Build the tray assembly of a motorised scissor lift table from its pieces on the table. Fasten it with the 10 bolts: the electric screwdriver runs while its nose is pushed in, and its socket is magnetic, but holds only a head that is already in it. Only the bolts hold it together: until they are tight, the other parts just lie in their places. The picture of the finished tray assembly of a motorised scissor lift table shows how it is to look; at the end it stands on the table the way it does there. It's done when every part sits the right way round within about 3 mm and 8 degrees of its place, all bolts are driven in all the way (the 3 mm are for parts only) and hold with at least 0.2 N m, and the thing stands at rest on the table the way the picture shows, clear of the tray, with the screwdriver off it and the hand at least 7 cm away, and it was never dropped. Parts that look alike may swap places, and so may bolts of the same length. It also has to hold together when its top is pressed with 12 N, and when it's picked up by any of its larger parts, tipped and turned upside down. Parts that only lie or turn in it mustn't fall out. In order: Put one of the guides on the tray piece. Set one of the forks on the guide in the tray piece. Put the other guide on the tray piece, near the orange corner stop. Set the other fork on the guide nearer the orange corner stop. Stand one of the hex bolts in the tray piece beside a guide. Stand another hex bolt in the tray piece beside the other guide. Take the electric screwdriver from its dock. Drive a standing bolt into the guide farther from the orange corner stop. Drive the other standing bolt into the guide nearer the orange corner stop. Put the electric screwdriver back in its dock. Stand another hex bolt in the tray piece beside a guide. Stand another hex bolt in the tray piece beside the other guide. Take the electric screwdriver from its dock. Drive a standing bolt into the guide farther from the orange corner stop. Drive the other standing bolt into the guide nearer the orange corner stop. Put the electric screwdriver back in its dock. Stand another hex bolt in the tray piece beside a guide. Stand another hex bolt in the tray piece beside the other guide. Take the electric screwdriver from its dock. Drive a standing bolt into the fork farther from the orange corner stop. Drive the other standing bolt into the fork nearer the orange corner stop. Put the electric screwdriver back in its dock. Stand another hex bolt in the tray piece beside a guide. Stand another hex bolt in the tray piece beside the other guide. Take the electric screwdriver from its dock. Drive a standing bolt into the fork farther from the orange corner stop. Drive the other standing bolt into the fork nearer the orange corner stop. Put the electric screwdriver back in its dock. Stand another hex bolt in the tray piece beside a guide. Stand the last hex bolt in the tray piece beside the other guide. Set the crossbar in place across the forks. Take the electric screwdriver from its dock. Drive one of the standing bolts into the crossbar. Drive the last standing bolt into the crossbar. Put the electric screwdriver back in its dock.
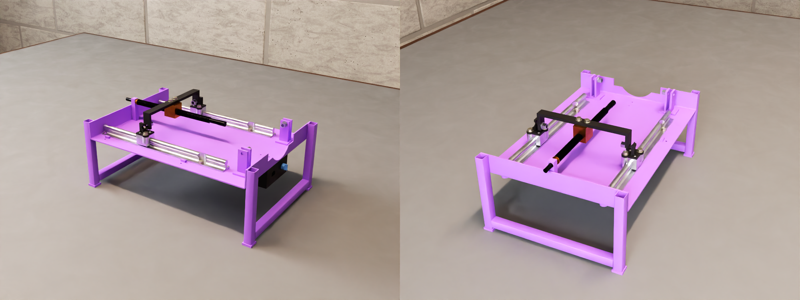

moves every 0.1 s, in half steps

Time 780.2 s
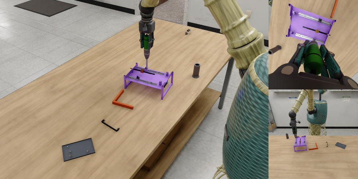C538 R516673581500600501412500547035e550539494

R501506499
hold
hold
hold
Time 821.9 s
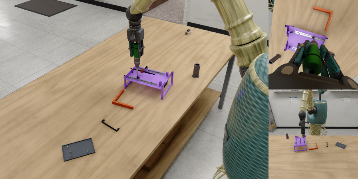C538 R501674558503600502412502547035e558534494

hold
hold
hold
hold
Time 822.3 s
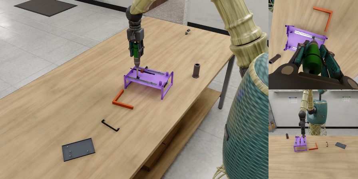C538 R501674558503600502412502547035e558534494

hold
hold
hold
hold
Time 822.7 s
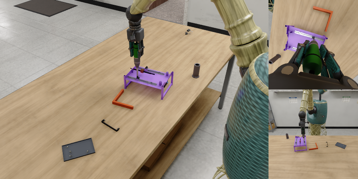C538 R501674558503600502412502547035e558534494

hold
hold
hold
hold
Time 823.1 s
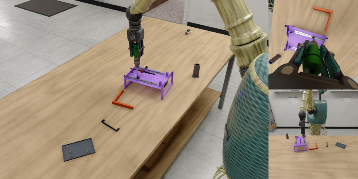C538 R501674558503600502412502547035e558534494

R499502499
R499498499
R500496497
R501488499
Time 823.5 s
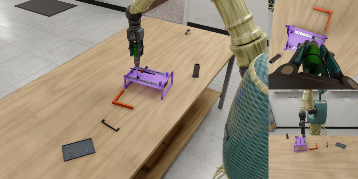C538 R501673558504600502412502547035e559534493

R501478499
R499464499
R500456497
R506454500
